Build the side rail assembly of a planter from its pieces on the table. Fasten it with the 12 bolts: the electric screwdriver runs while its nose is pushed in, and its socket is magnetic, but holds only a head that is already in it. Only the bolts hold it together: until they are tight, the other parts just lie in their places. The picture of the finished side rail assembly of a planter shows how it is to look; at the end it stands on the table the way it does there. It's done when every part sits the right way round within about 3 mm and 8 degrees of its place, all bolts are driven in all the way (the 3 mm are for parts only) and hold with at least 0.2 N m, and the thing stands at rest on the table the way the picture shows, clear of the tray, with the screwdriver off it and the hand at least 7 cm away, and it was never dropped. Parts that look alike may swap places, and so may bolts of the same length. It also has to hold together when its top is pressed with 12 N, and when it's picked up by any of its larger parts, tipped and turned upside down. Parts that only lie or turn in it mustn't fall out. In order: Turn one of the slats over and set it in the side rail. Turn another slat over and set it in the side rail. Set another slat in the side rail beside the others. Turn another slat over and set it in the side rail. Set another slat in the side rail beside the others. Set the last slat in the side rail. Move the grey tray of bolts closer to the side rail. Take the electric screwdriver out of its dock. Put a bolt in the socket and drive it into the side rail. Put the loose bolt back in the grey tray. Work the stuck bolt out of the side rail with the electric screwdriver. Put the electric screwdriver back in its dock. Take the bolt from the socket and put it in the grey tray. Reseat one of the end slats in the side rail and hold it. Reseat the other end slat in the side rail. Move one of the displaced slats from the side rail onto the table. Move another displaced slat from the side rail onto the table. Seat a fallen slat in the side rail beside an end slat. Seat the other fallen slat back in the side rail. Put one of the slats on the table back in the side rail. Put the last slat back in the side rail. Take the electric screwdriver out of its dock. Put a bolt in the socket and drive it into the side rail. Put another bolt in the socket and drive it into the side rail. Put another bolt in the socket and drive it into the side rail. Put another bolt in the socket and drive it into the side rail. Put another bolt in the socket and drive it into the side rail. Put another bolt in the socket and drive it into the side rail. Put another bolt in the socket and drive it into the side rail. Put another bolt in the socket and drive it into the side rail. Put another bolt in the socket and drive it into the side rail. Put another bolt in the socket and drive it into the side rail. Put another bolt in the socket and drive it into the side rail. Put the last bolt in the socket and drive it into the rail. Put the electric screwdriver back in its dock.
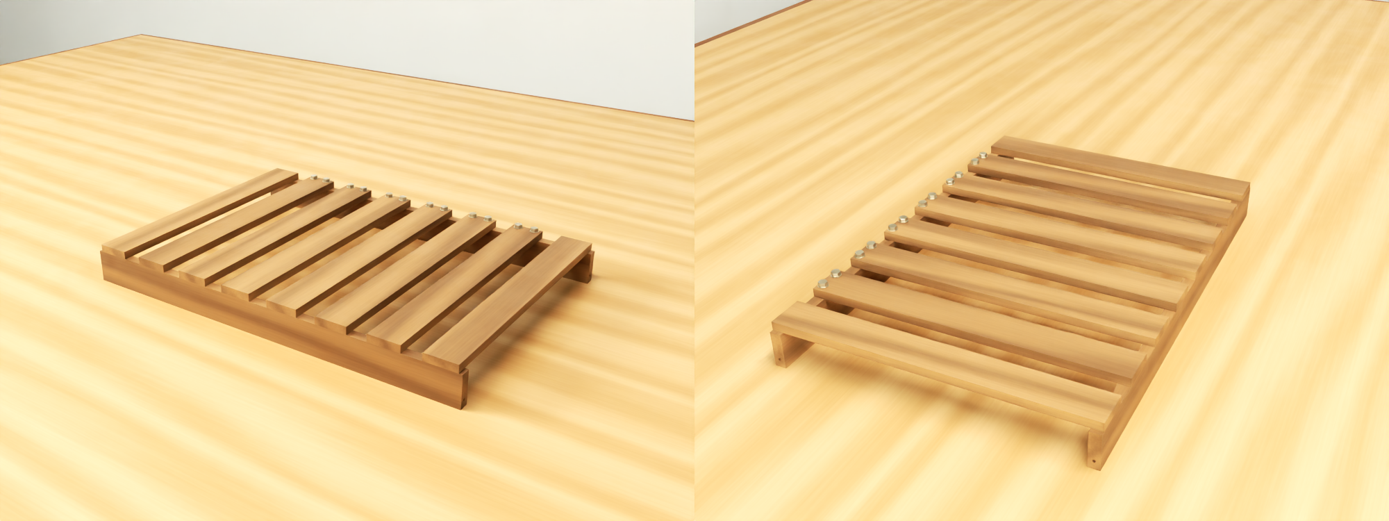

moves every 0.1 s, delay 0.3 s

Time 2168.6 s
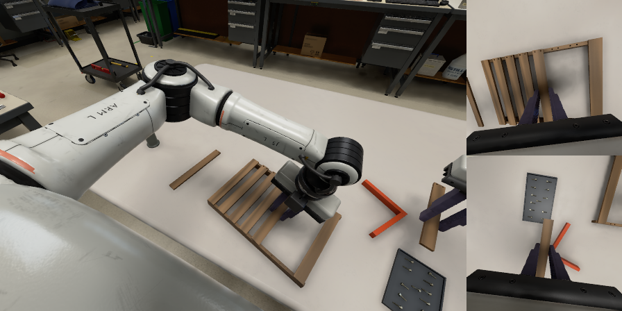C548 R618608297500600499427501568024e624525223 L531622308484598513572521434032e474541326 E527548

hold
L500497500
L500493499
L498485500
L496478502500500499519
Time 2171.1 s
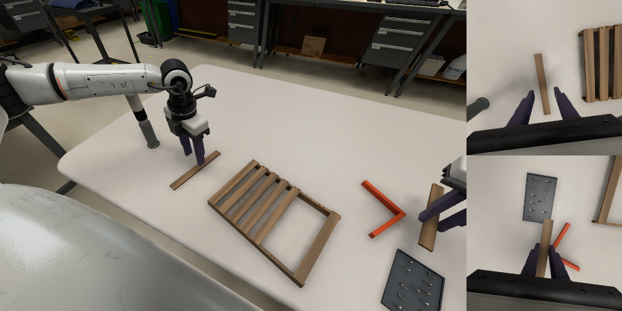C548 R618609297500600499427501568024e624525223 L468615351501600500574499433052e402537319 E527548

hold
L500500500
hold
hold
hold
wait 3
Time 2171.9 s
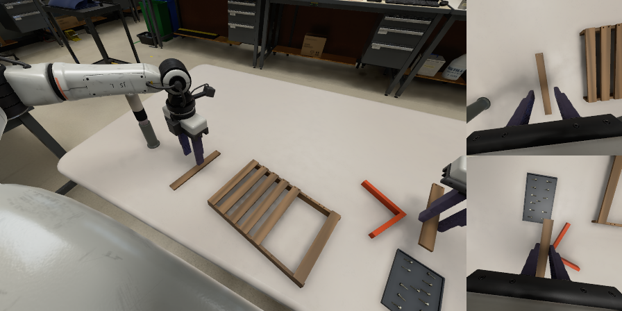C548 R618609297500600499427501568024e624525223 L468615351501600500574499433052e401537319 E527548

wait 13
L500501500500500500496
L500506500
L499512501
L499520501
L500526500500499500500
L500525500
L500520500
L500513500
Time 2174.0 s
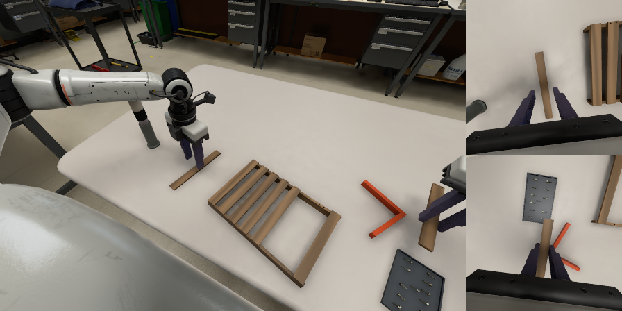C548 R618609297500600499427501568024e624525223 L468621351501600499574499433048e402538319 E527548

L500507500
L500503500
hold
hold
L500500500500500500460
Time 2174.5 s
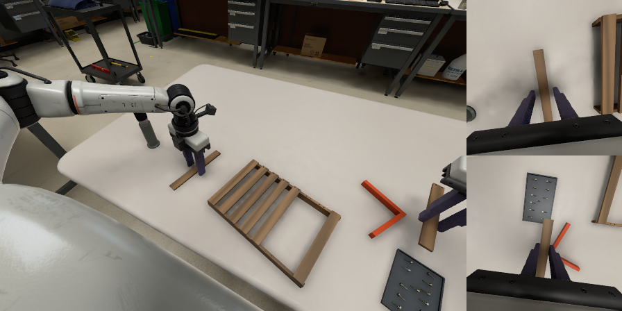C548 R618609297500600499427501568024e624525223 L468630351501600499574499433048e403542320 E527548

L500500500500500500460
L500500500500500500460
hold
L500500500500500500460
hold
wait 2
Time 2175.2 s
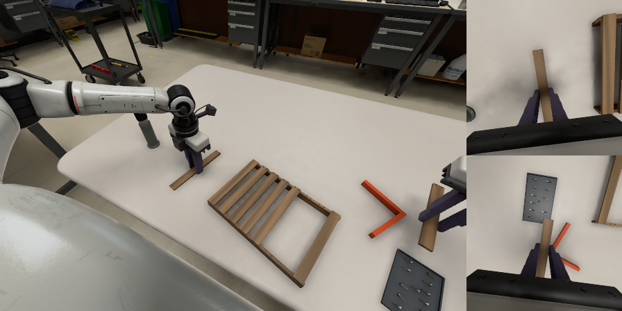C548 R618609297500600499427501568024e624525223 L468630351501600499574499433024e403542320 E527548

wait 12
L500497500
L500492500
L501483500
L502473500
L507471496e501488502
L514474490500500501500
L523482483501500502500
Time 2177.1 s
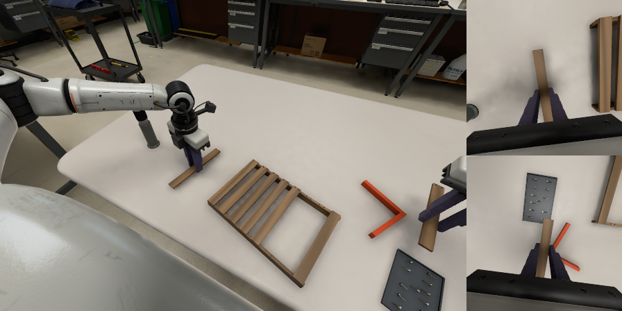C548 R618609297500600499427501568024e624525223 L468626351501600500574499433024e402541319 E527548

L532491476502500503500
L538498471502500503500
L541500469502501502500
L541500469502501502500
L542501470502500502500
